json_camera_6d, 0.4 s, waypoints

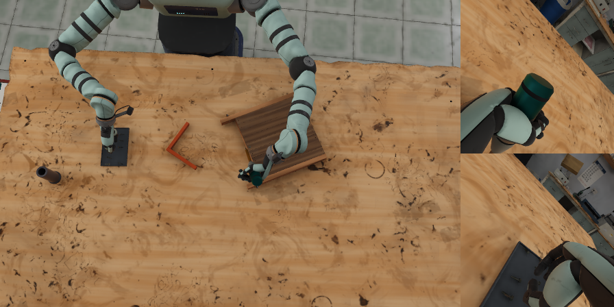R -421 -35 1484, 0 25 97, -20 95 -25, 2, tips 15 29 91, 15 50 92, 6 37 62. L 34 65 1309, -98 10 15, -17 -81 -57, 0, tips 15 -43 99, 20 -44 104, 5 -34 100. Base. Camera 1466, 1 -25 -97
{"right": {"position": [-0.421, -0.035, 1.484], "rotation": [0.980, 0.190, -0.051, -0.197, 0.949, -0.247], "gripper": 0.002, "thumb": [0.015, 0.029, 0.091], "index": [0.015, 0.050, 0.092], "middle": [0.006, 0.037, 0.062]}, "left": {"position": [0.034, 0.065, 1.309], "rotation": [-0.068, 0.582, -0.811, -0.166, -0.808, -0.566], "gripper": 0.000, "thumb": [0.015, -0.043, 0.099], "index": [0.020, -0.044, 0.104], "middle": [0.005, -0.034, 0.100]}, "base": [0.000, 0.000, 0.000]}

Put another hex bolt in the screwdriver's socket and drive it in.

{"right": {"position": [-0.421, -0.035, 1.484], "rotation": [0.980, 0.190, -0.054, -0.198, 0.948, -0.248], "gripper": 0.002, "thumb": [0.015, 0.029, 0.091], "index": [0.015, 0.050, 0.092], "middle": [0.006, 0.037, 0.062]}, "left": {"position": [0.053, 0.073, 1.323], "rotation": [-0.168, 0.505, -0.847, -0.092, -0.863, -0.496], "gripper": 0.000, "thumb": [0.025, -0.059, 0.090], "index": [0.015, -0.025, 0.095], "middle": [0.005, -0.036, 0.101]}, "base": [0.000, 0.000, 0.000]}
